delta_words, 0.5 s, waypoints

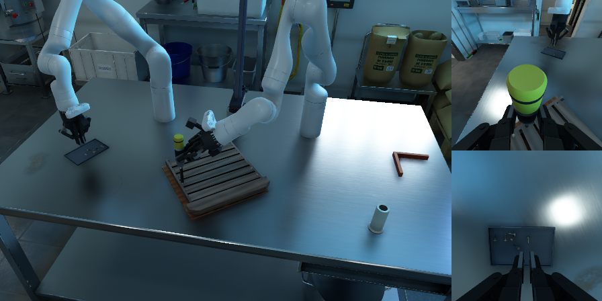R -572 836 1157, 5 100 -1, -62 2 -78, 8. L -142 745 945, -81 58 7, 9 1 100, 31. Camera 914, 0 61 79, 100 0 0

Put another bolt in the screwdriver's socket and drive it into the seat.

R left 1 down 28 away 1 tipaway 1 cw 1 tipleft 2 open 1 L right 1 down 6 tipright 1 close 31
